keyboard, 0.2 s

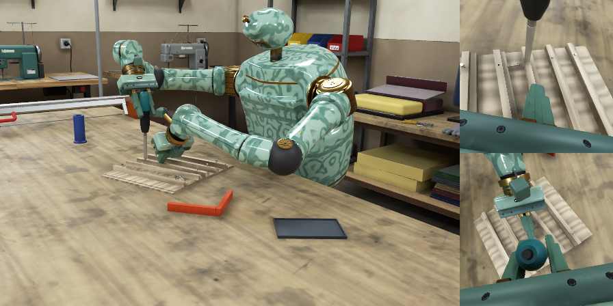R -248 267 1419, 33 82 -47, -81 -1 -59, 29. L -200 402 1392, -42 69 58, 82 1 58, 0. Base. Camera 439, 0 26 96, 100 -2 0

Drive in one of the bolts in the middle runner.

R> a1 f1 x28
